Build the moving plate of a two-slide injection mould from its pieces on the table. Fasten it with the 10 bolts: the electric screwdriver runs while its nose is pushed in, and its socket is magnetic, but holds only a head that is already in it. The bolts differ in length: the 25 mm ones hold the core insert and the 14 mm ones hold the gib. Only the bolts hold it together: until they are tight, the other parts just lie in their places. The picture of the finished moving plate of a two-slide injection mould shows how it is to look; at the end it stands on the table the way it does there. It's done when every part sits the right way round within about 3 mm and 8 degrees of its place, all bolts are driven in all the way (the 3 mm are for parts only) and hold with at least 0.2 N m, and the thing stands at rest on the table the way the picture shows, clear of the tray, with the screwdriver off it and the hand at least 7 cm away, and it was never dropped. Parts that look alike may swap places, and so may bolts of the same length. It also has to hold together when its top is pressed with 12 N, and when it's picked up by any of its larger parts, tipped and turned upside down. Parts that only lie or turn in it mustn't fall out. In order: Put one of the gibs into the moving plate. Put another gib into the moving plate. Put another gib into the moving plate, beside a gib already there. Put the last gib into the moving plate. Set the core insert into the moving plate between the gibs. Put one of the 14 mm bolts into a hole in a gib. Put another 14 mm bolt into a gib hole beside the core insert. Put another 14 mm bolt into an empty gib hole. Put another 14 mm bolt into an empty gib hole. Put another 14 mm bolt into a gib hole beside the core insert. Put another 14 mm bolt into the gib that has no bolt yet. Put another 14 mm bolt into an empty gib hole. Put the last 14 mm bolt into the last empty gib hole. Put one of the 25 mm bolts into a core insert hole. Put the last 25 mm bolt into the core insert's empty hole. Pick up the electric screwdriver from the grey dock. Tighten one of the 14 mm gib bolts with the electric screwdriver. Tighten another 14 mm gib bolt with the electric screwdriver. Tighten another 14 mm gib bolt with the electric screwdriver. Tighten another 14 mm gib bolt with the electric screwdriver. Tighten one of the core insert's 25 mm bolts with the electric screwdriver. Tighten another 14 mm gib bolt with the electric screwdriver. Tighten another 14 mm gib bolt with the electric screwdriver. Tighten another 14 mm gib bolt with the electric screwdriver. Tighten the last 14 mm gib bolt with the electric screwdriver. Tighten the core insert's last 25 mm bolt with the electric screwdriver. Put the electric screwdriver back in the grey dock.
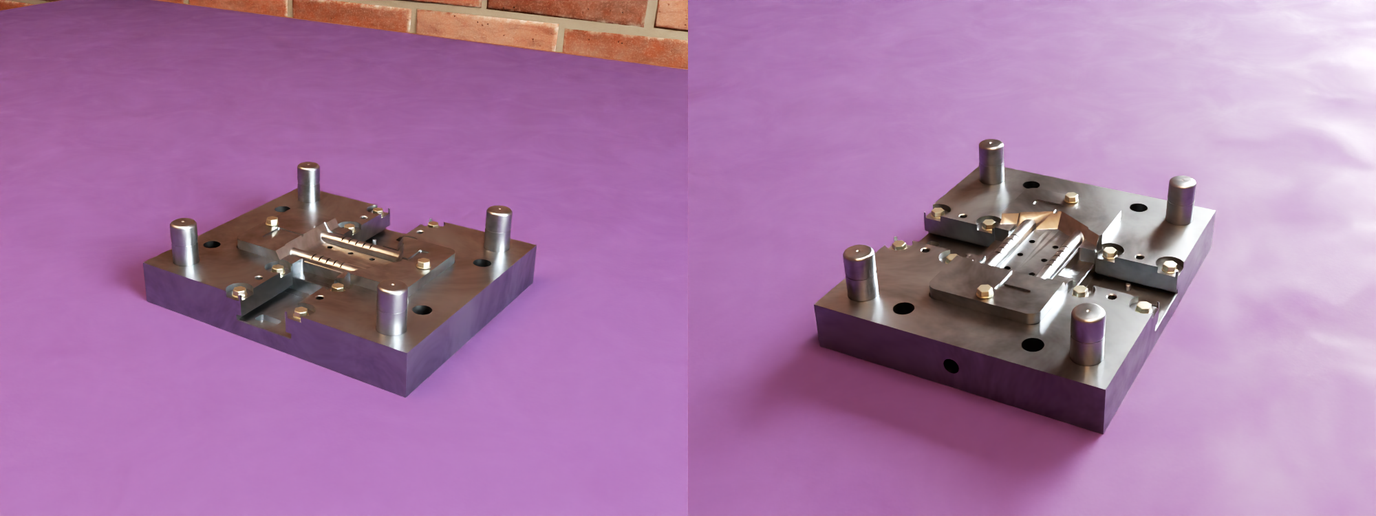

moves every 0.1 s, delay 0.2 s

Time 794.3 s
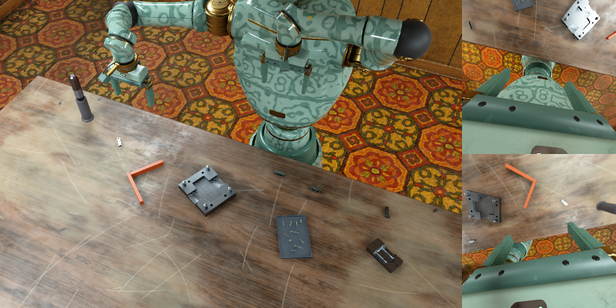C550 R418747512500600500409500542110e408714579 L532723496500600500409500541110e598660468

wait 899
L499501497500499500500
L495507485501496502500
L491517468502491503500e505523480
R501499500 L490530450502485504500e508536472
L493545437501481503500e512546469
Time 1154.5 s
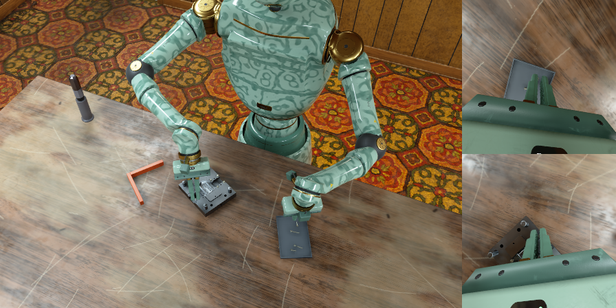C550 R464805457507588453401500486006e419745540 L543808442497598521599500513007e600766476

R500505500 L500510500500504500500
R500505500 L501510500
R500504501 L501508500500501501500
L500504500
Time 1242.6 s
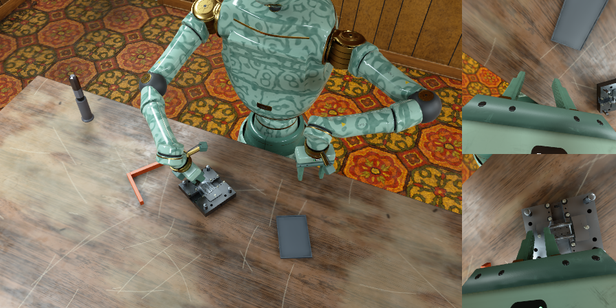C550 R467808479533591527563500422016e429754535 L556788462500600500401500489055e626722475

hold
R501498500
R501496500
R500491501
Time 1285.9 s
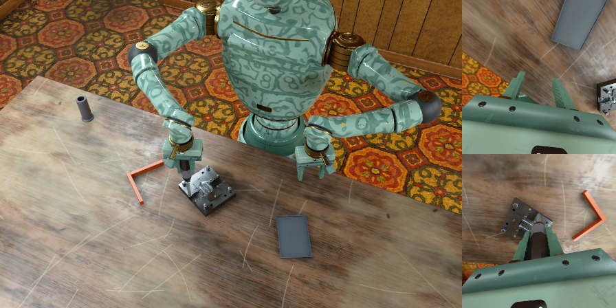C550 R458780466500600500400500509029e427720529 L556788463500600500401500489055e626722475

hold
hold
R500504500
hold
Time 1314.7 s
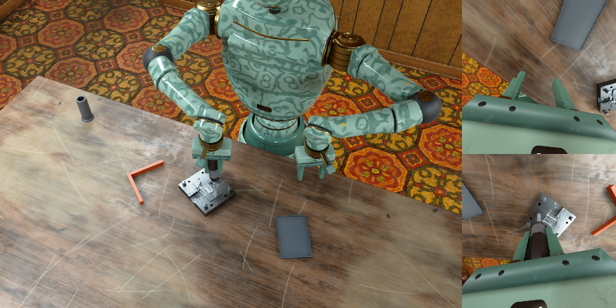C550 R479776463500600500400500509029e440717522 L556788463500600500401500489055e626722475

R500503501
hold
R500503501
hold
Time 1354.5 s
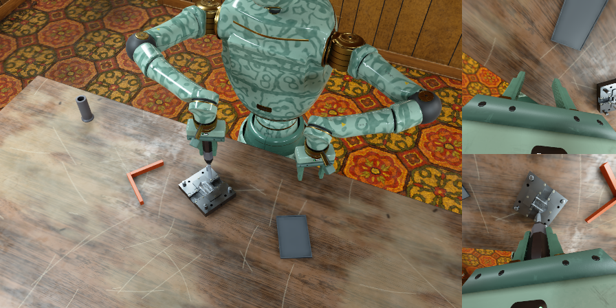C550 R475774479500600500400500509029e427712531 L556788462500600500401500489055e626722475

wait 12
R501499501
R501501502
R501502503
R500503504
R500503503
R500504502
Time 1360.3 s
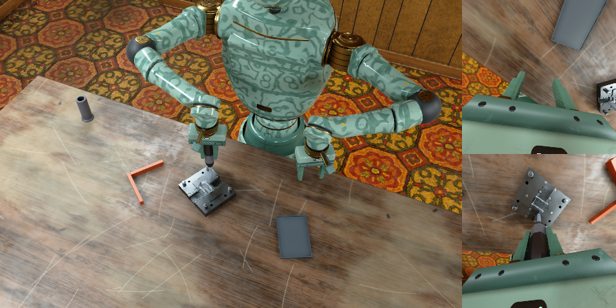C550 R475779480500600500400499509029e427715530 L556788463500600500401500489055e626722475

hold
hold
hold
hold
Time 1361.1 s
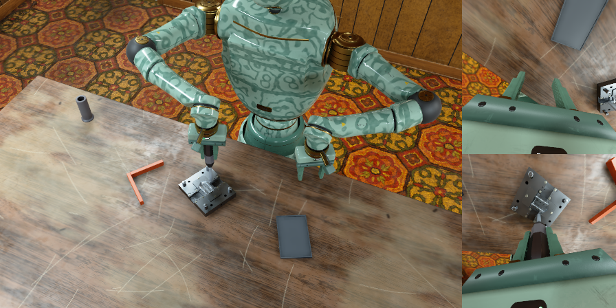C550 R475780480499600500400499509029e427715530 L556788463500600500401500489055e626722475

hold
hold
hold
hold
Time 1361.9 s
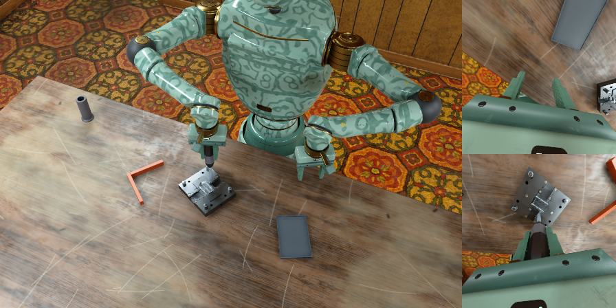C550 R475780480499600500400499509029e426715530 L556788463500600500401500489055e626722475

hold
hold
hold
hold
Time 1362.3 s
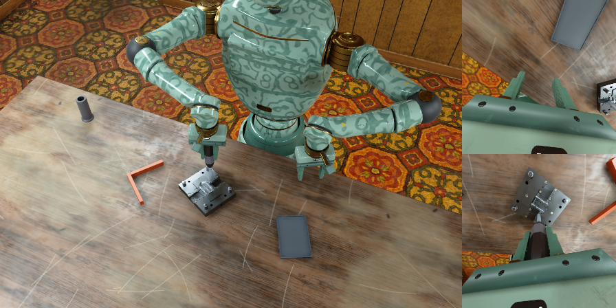C550 R475780480499600500400499509029e426716530 L556788463500600500401500489055e626722475

hold
hold
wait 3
R500502500
R500499500
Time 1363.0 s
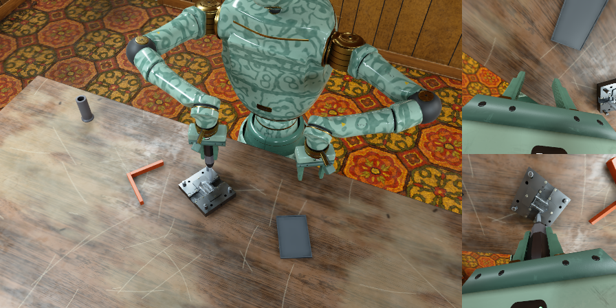C550 R475780480499600500400499509029e426716530 L556788463500600500401500489055e626722475

R499493500
R497487501
R488481500
R479480499
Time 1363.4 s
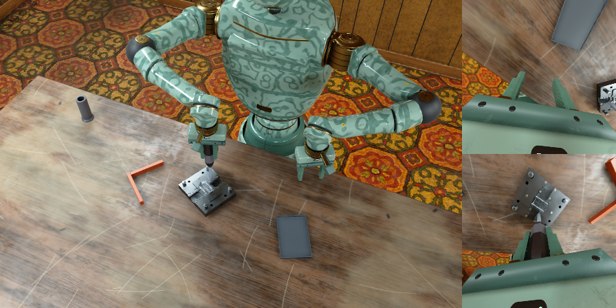C550 R475778480500600501400500509029e426715530 L556788462500600500401500489055e626722475

R477486499
R481492499
R489496500
R495497500
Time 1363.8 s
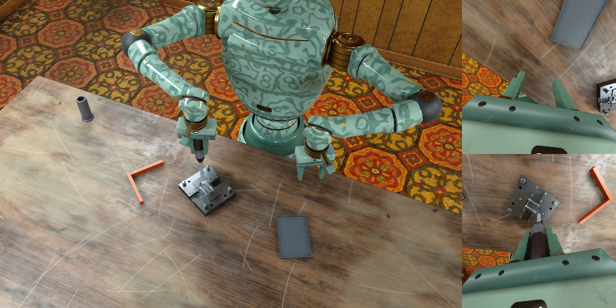C550 R467772479500600500400500509029e423712534 L556788462500600500401500489055e626722475

R498498500
hold
hold
hold
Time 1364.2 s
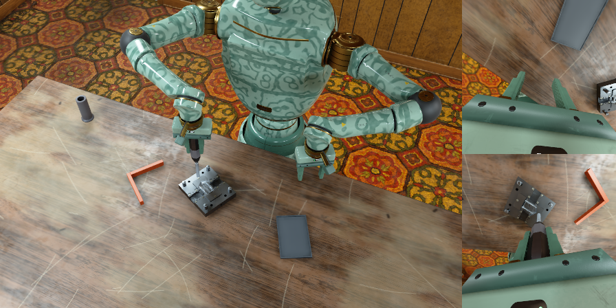C550 R465771479500600500400500509029e422711535 L556788462500600500401500489055e626722475

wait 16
R500500502
R500501503
R500503504
R501503504
R501504503
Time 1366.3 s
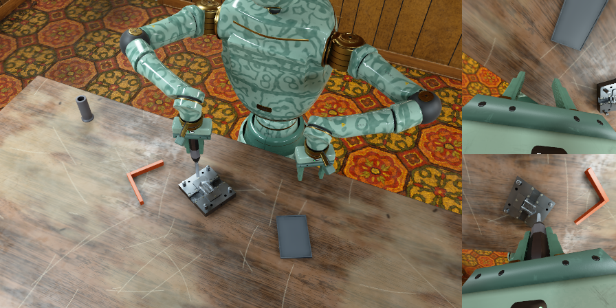C550 R465772480500600500400500509029e421712536 L556788462500600500401500489055e626722475

R501503502
R500502501
R500501501
R500501501
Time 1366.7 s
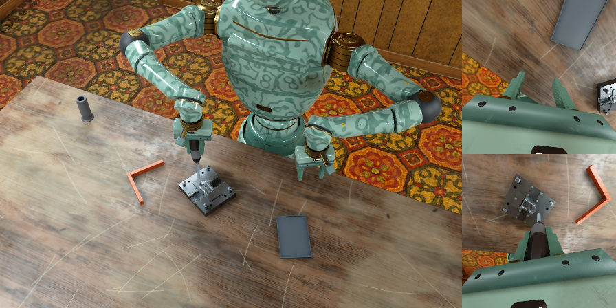C550 R465774480500600500400500509029e421713536 L556788462500600500401500489055e626722475

hold
R500500501
R500501501
R500502501
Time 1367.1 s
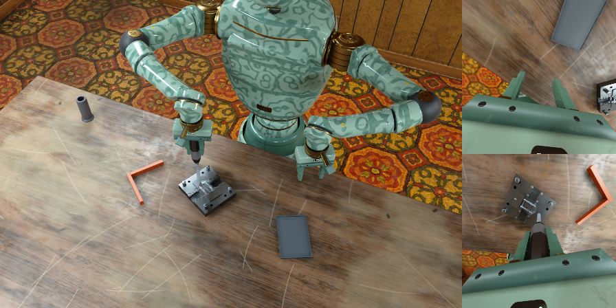C550 R465775480500600500400500509029e421713536 L556788462500600500401500489055e626722475

R500503501
R500504500
R500505500
hold
R500504501
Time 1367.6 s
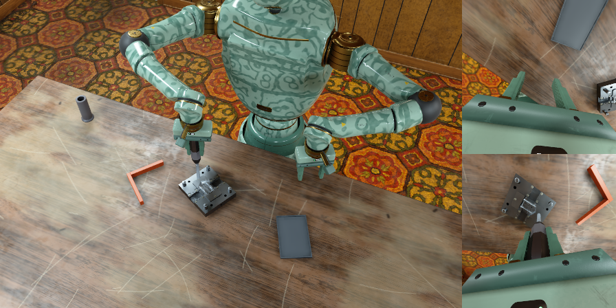C550 R465775480500600500400500509029e421714536 L556788463500600500401500489055e626722475

R500504501
R500505501
hold
hold
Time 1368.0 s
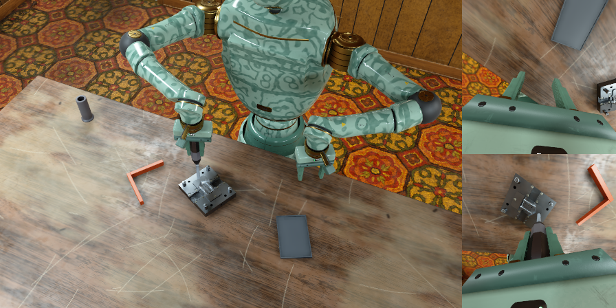C550 R465776480500600500400500509029e421714536 L556788463500600500401500489055e626722475

hold
hold
hold
hold
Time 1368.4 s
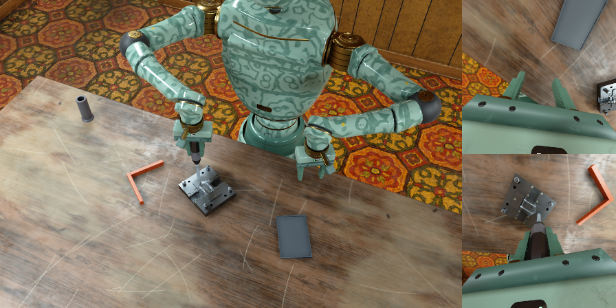C550 R465776480500600500400500509029e421714536 L556788463500600500401500489055e626722475

hold
hold
hold
R500504500
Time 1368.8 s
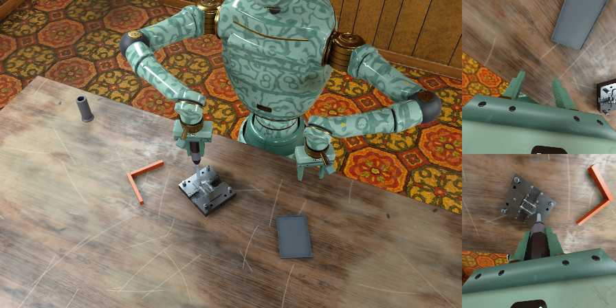C550 R465776480500600500400500509029e421714536 L556788463500600500401500489055e626722475

hold
hold
R500503501
hold
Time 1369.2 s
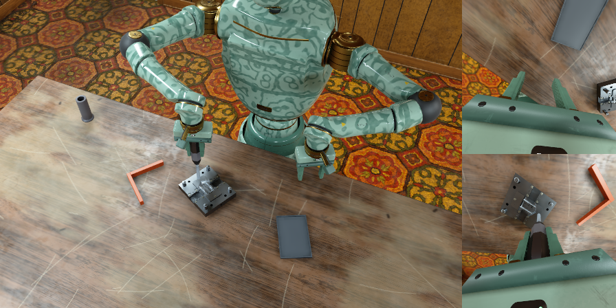C550 R465777480500600500400500509029e421714535 L556788463500600500401500489055e626722475

hold
hold
hold
hold
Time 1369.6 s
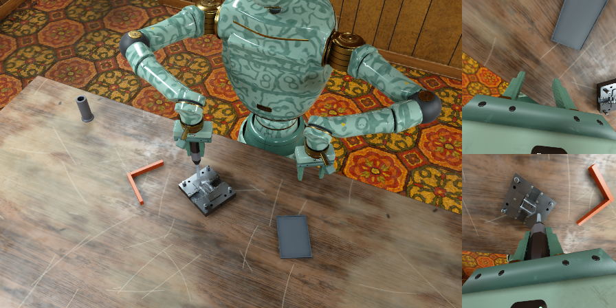C550 R465777480500600500400500509029e421714536 L556788463500600500401500489055e626722475

R500503500
hold
hold
R500504501
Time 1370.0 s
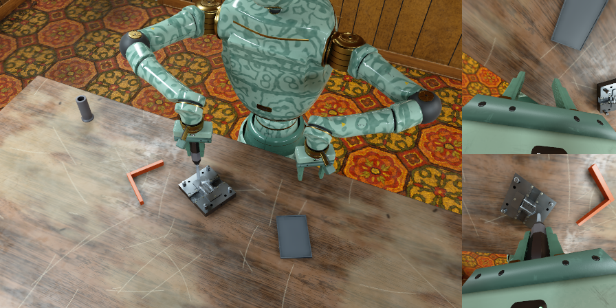C550 R465777480500600500400500509029e421714535 L556788463500600500401500489055e626722475

hold
hold
hold
hold
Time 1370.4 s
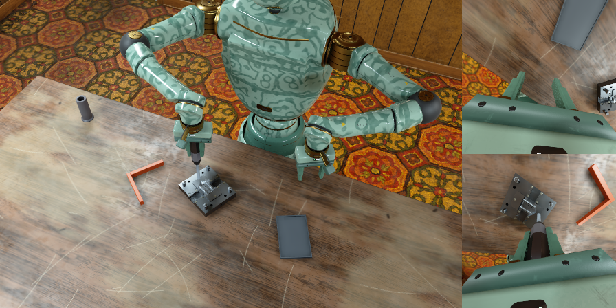C550 R465777480500600500400500509029e421715535 L556788463500600500401500489055e626722475

hold
hold
R500504501
hold
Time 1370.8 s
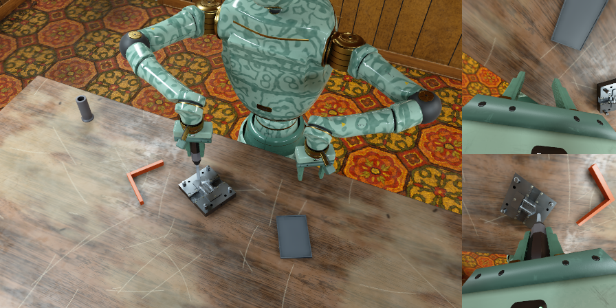C550 R465777480500600500400500509029e421715535 L556788463500600500401500489055e626722475

hold
hold
hold
hold
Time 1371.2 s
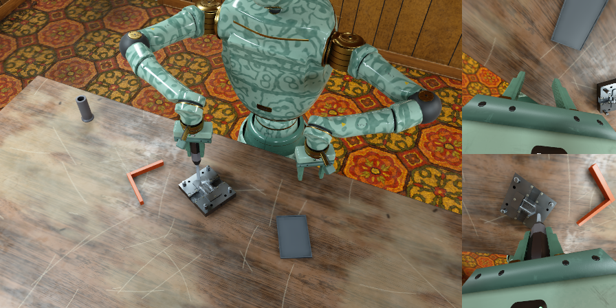C550 R465777480500600500400500509029e421715536 L556788463500600500401500489055e626722475

hold
hold
hold
hold
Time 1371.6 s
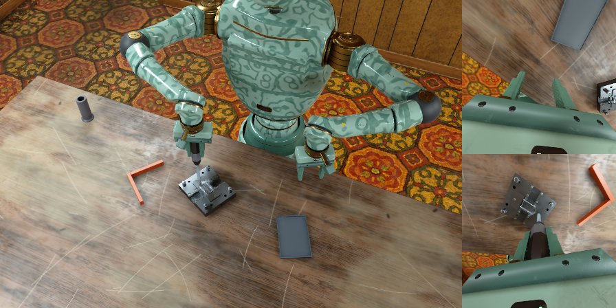C550 R465777480500600500400500509029e421715536 L556788463500600500401500489055e626722475

hold
hold
R500503500
hold
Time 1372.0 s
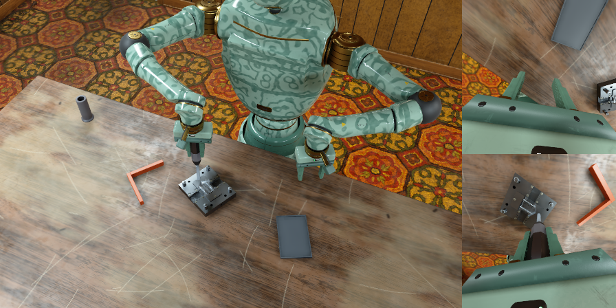C550 R465777480500600500400500509029e421715536 L556788463500600500401500489055e626722475

R500504501
hold
hold
hold
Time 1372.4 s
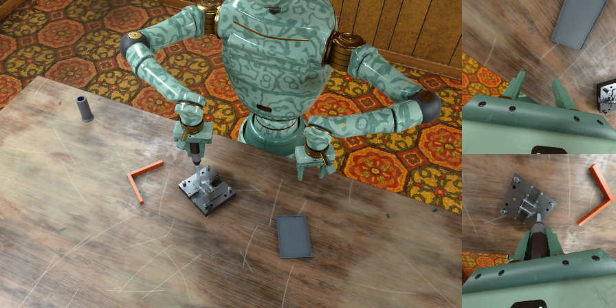C550 R465778480500600500400500509029e421715535 L556788463500600500401500489055e626722475

hold
hold
hold
R500503501
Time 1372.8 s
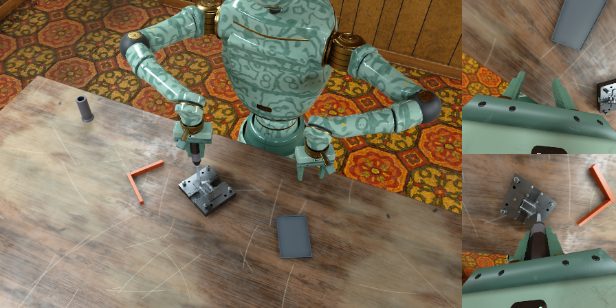C550 R465778480500600500400500509029e421715536 L556788463500600500401500489055e626722475

R500504501
hold
hold
hold
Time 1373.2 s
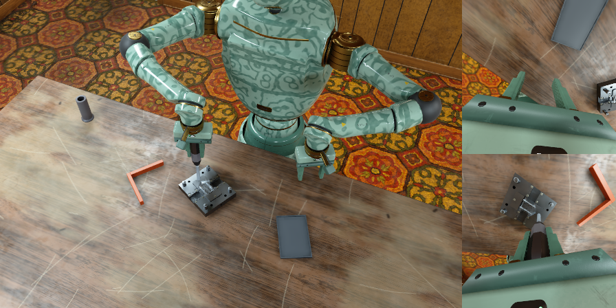C550 R465778480500600500400500509029e421715536 L556788463500600500401500489055e626722475

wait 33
R500503501
R500501501
R500497501
R499491502
R496486504500501500500
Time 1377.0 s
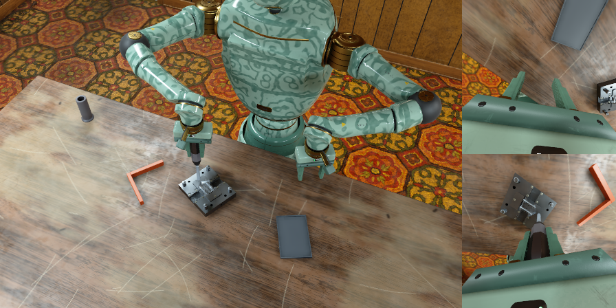C550 R465777480500600500400500509029e421715536 L556788463500600500401500489055e626722475

R488480510500504500500
R479480517500508500500
R468484523501511500500
R462487528501514500500
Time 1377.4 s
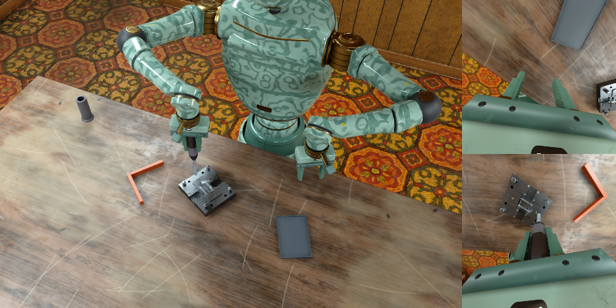C550 R462772483500600499401500513029e419712538 L556788462500600500401500489055e626722475

R460488530500515500500
R460488531500515500500
R460488530501514500500
R460489529501514500500
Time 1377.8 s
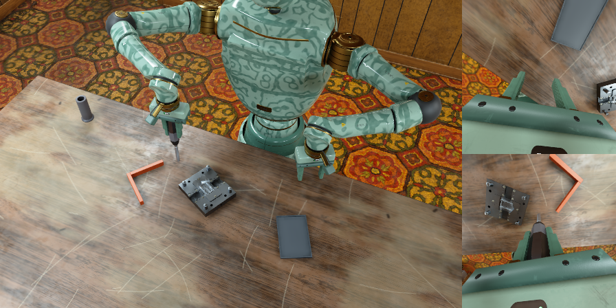C550 R446766494500600499405501533029e409708553 L556788462500600500401500489055e626722475

R460489529501515501500
R459489530501515501500
R459488530500515500500
R458488530500515500500
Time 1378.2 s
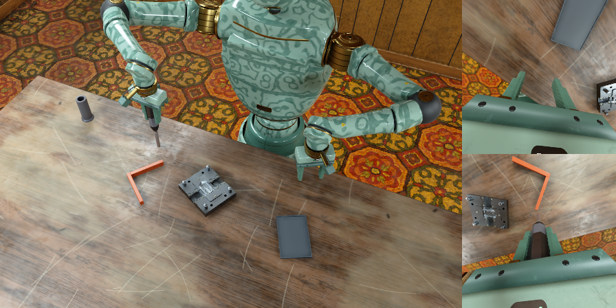C550 R429762506500600500414500552029e402707570 L556788462500600500401500489055e626722475

R459488530500515500500
R459489530501514501500
R459489530501514501500
R459489531501515500500
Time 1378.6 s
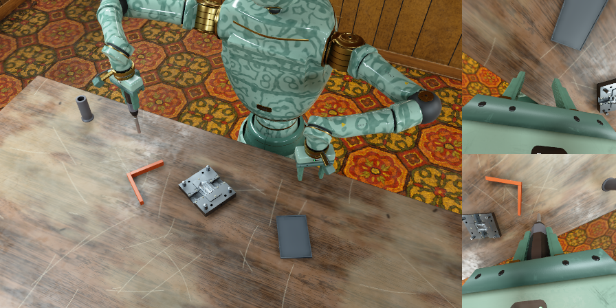C550 R410757520500600500429501570029e398710590 L556788462500600500401500489055e626722475

R459489531500515500500
R459489530500515501500
R460489529500515501500
R460489529501514500500
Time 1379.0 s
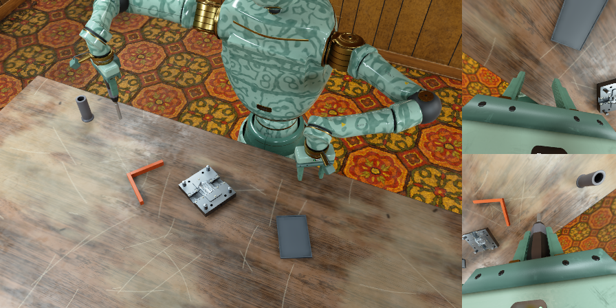C550 R395753531501600500443501582029e398713599 L556788463500600500401500489055e626722475

R461491529501513500500
R462493528501511501500
R465496526500507501500
R467499524500504501500
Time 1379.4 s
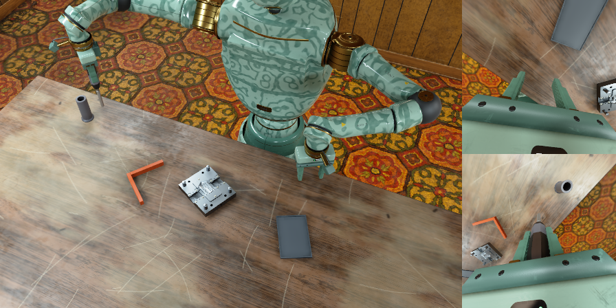C550 R377750544501600500462500593029e399717608 L556788462500600500401500489055e626722475

R469502523
R471503522
R473503521
R476502519
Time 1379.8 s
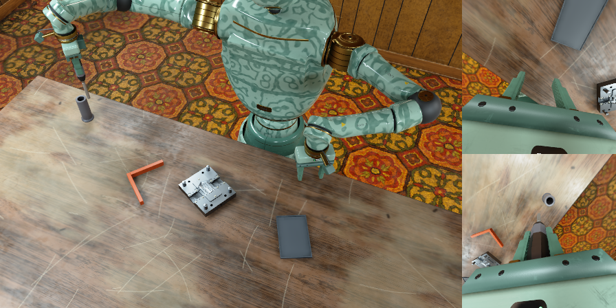C550 R365750552500600500465500594029e399719610 L556788462500600500401500489055e626722475

R481501514
R488501509
R495500504
hold
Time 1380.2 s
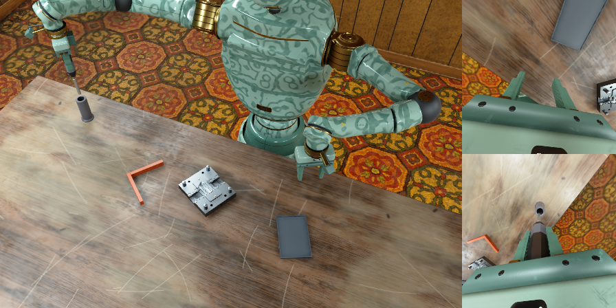C550 R355752559500600500465500594029e399720610 L556788463500600500401500489055e626722475

hold
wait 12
R500499501
R500502501
R501507500
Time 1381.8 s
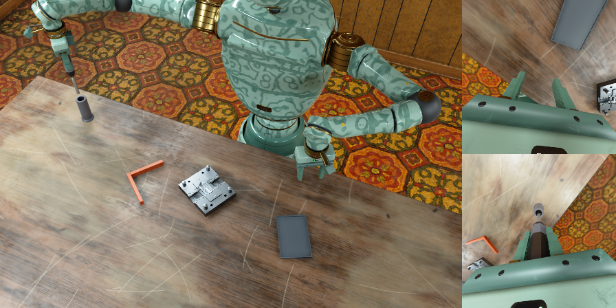C550 R355752560500600500465500594029e399720610 L556788462500600500401500489055e626722475

R501514500
R501520500
R501525501
R501528501
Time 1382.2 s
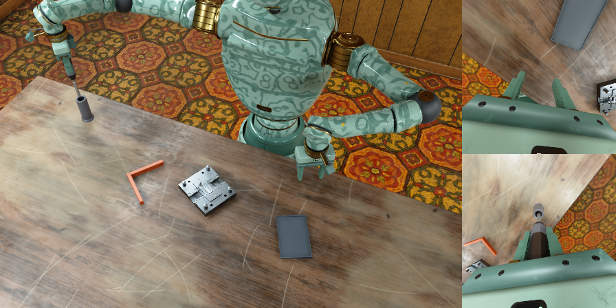C550 R355758559500600500465500594029e399722612 L556788462500600500401500489055e626722475

R501529501
R501528501
R500526501
R500522501
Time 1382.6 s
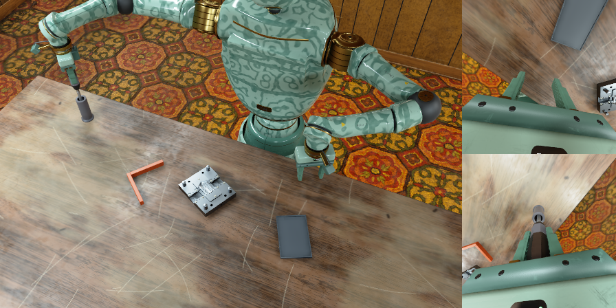C550 R355769560500600500465500594029e400724614 L556788462500600500401500489055e626722475

R501517500500500500490
R501512501500500500490
R501508500500500500490
R501505501500500500490
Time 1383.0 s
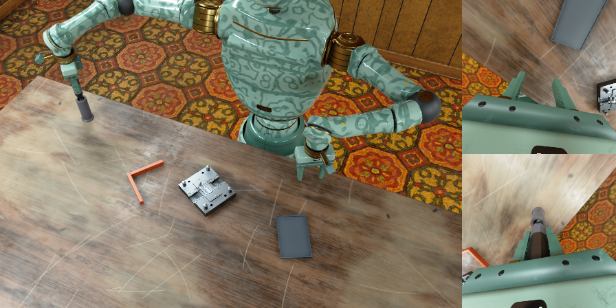C550 R355779560500600500465500594029e400726615 L556788462500600500401500489055e626722475

hold
hold
hold
hold
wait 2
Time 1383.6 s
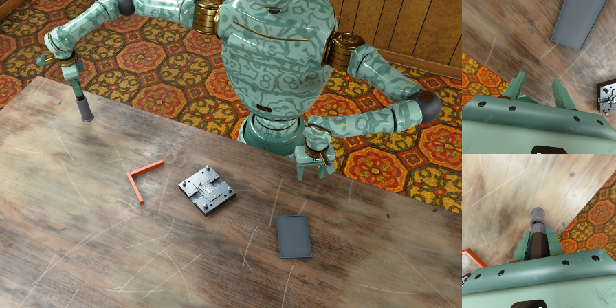C550 R355781560500600500465500594029e400726615 L556788462500600500401500489055e626722475

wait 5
R500500500
R500502500
R500503500
R500503501
R501503501
R501502501
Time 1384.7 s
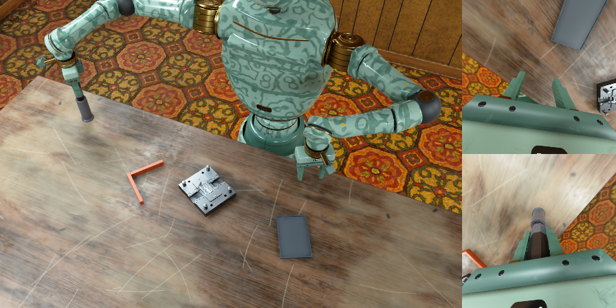C550 R355782559500600500465500594029e400726615 L556788462500600500401500489055e626722475

R500498501500500500500
hold
hold
hold
